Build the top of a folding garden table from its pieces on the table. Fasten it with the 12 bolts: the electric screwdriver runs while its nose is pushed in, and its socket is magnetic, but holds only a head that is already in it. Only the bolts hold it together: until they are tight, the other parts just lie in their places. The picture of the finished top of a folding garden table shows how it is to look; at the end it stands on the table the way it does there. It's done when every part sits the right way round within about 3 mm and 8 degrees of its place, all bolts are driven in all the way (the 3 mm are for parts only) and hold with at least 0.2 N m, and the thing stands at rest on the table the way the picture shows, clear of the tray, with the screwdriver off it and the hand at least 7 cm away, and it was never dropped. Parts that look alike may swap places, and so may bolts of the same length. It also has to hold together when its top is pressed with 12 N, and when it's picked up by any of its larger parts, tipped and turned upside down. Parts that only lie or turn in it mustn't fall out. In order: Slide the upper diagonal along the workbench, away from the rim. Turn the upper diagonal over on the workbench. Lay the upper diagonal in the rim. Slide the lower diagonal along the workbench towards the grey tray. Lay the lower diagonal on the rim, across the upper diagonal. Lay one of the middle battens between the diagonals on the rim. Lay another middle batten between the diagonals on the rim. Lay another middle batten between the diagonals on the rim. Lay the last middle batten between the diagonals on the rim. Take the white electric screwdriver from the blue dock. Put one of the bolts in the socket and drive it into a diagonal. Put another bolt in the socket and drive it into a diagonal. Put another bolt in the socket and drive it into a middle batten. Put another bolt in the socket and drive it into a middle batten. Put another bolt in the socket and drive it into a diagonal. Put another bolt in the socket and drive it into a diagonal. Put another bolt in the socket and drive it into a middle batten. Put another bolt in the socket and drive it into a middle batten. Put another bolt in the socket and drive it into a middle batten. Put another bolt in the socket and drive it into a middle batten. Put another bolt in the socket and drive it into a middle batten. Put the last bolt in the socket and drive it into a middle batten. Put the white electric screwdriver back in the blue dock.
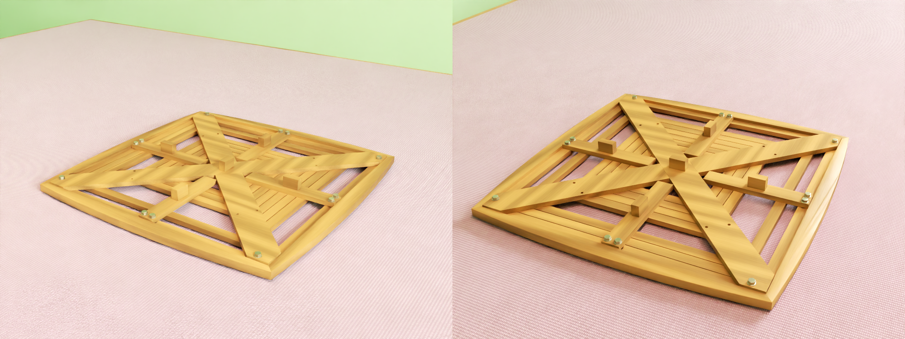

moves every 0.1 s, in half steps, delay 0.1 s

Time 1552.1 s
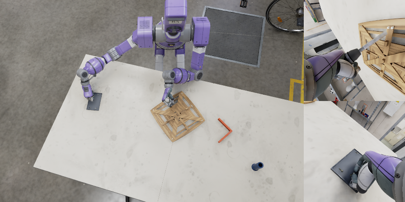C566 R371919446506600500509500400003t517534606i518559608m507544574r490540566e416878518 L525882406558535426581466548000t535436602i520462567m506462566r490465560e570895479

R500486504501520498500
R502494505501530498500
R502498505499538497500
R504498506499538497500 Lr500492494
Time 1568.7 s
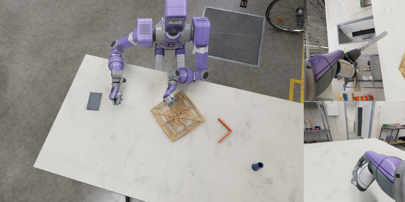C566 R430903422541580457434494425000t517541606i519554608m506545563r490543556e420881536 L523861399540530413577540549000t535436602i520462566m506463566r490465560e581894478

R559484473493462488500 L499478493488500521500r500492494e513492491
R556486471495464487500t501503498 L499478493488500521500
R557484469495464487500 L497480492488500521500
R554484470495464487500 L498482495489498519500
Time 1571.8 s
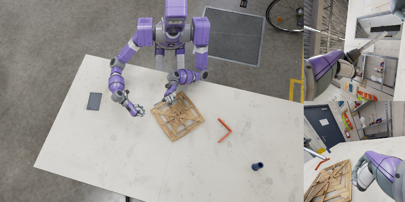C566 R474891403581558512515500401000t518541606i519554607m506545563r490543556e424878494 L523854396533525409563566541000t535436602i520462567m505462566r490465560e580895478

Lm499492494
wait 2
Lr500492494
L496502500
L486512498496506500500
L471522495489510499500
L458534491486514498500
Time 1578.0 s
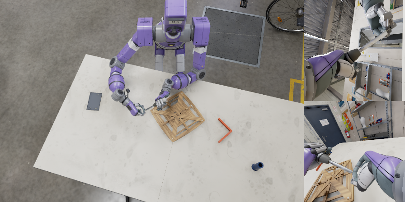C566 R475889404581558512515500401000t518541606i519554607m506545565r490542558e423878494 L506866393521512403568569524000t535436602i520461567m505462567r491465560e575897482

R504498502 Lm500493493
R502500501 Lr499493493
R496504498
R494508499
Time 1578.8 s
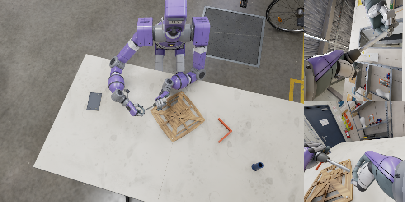C566 R474891403581558512515500401000t518541606i519553607m506545565r490542558e423878494 L506866393521512403568569524000t535436602i520462567m506462566r490465560e575897482

R497502501
hold
hold
Lm500492494
hold
hold
Lm499492493
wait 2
Ri500498499
hold
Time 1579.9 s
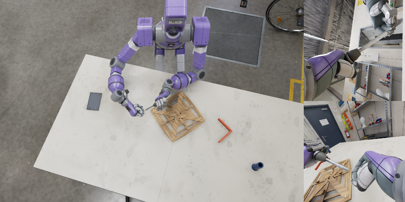C566 R473891404581558512515500401000t518541606i519554607m506545565r490542558e423878494 L506866393521512403568569524000t535436602i520462567m505462566r490465560e575897482

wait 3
Li501492492
Rt500503498i500497498
Lr500492494
hold
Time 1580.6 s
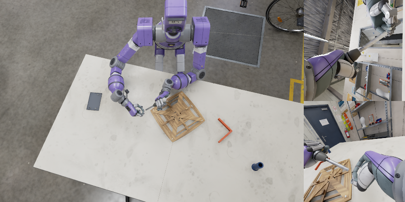C566 R473891404581558512515500401000t518541606i519554607m506545565r490542558e423878494 L506866393521512403568569524000t535436602i520461567m505462566r490465560e575897482

Lm500492494
Li501492491
hold
hold
hold
Lm501493493
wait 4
Lm500492493r499493494
R504496500
R509494500 Lm499492493
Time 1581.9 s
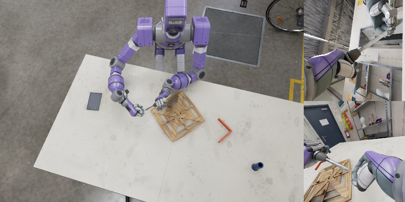C566 R474891404581558512515500401000t518541606i519554607m506545565r490542558e423878494 L506866393521512403568569524000t535436602i520461567m506462566r491465560e575897482

R512492499
R509492500
R506492501 Lr499493493
R504494500
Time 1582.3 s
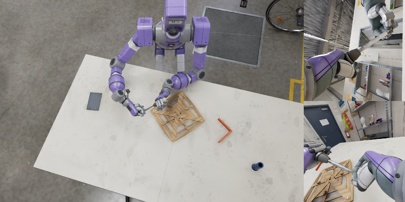C566 R476890403581558512515500401000t518541606i519554607m506545565r490542558e423878494 L506866393521512403568569524000t535436602i520461567m505462566r490465560e575897482

R505498498
Ri500497499
hold
R502498501 Lm500492494
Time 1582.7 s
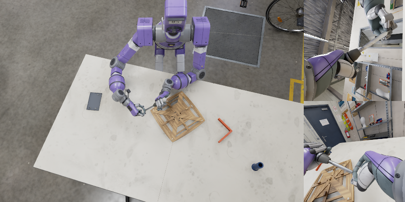C566 R476890403581558512515500401000t517541606i519553607m506545565r490542558e424878493 L506866393521512403568569524000t535436602i520461567m505462566r490465560e575897482

R503498504
hold
R501498503
Lr499492494
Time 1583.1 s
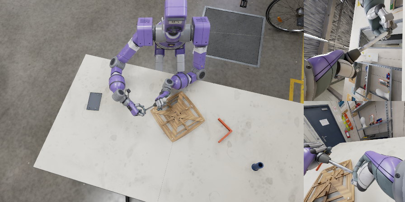C566 R476889404581558512515500401000t517541606i519553608m506545565r490542558e424878494 L506866393521512403568569524000t535436602i520461567m505462566r490465560e576897482

R500496500 Li500492490
hold
R501496498
hold
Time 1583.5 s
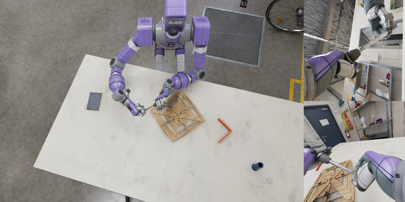C566 R476889404581558512515500401000t517541606i519553608m506545565r490542558e423878494 L506866393521512403568569524000t535436602i520461567m505462566r490465560e576897482

R503498499 Lr500492494
R504500500
R500498500 L500498500502500501500i501492491
R500500500
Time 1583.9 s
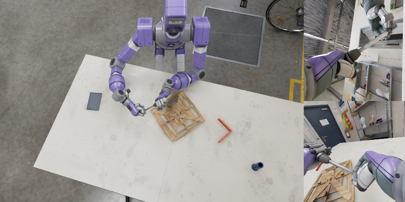C566 R476889403581557512515500401000t517541606i519553608m506545565r490542558e424878493 L506866393521513403568569524000t535436602i520461567m505462566r491465560e576897482

R500500500
hold
hold
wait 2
R497504501 L500500500m501493493
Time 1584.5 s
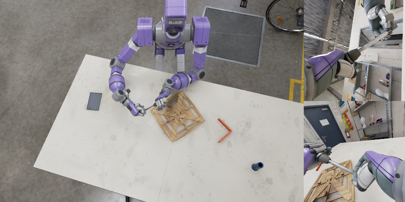C566 R476889403581558512515500401000t517541606i519553608m506545565r490542558e424878493 L506866393521513403568569524000t535436602i520461567m505462566r491465560e576897482

R496506500
R490510498
R487512498 Li501492491
R489510499
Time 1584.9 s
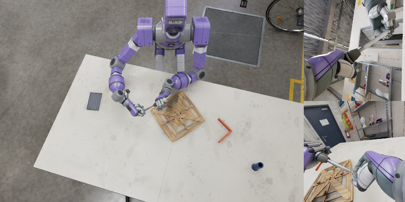C566 R475891403581558512515500401000t517541606i519553608m506545565r490542558e424878494 L506866393521513403568569524000t535436602i520461567m506462566r491465560e575897482

R494506499 L500498500500500500500
R498504499 Lm500492493
hold
Lm499492494r499493493
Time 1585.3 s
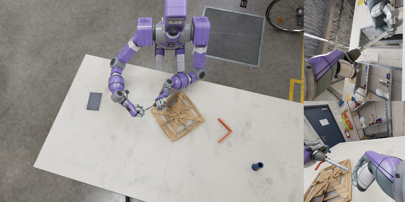C566 R474892403581558512515500401000t517541606i519553608m506545565r490542558e424879494 L506866393521512403568569524000t535436602i520461567m505462566r490465560e576897482

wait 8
Lr499492494
hold
hold
hold
hold
hold
hold
hold
Lm501493493
hold
hold
hold
Lr500492494
hold
Lm500492494
hold
Lm499492494
hold
R502496501
R505492503
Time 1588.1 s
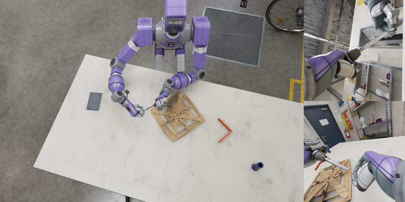C566 R474892403581558512515500401000t517541606i519553608m506545565r490542558e424879494 L506866393521512403568569524000t535436602i520461567m505462566r491465560e576897482

R506490501
R508490502
R506488501
R506490501i501497498
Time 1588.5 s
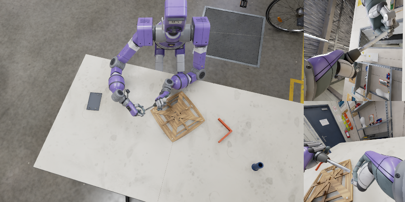C566 R475890403581558512515500401000t517541606i519553608m506545565r490542558e424878494 L506866393521512403568569524000t535436602i520461567m505462566r491465560e576897482

R506492501 Lr499493493
R506496501
R504498497
R503498499
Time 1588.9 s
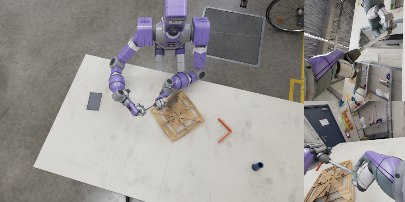C566 R476889403581558512515500401000t517541606i519553607m506545565r490542558e424878493 L506866393521513403568569524000t535436602i520461567m505462566r490465560e576897482

hold
R501500503 L499500502
R501500503 Lm500493493r499492494
R500498504t501503499
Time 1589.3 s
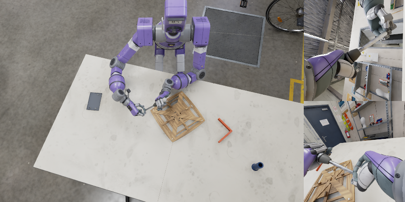C566 R477889403581558512515500401000t517541606i519553607m506545565r490542558e424878493 L506866393521512403568569524000t535436602i520461567m505462566r490465560e575897482

hold
R497496501
hold
R500498496 Lm501492494
